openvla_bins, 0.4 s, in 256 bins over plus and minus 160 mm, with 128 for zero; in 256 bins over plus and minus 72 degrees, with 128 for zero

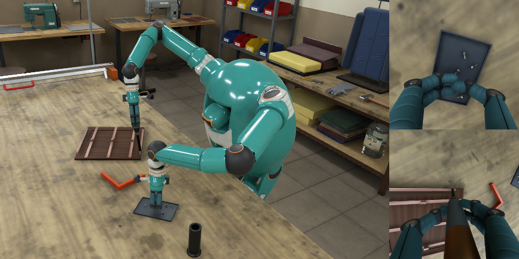R -269 -31 1613, 6 97 22, 17 21 -96, 20, tips 0 -19 144, 12 18 146, -12 19 145. L -138 280 1308, -5 88 46, 5 -46 89, 0, tips 0 3 128, 12 -3 129, -12 -4 130. Base. Camera 890, 5 -88 -47

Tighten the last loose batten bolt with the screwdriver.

118 123 143 115 132 120 10 128 128 128 128 128 128 128 128 128 128 128 128 128 128 128 0 128 128 128 128 128 128 128 128 128 128 128 128
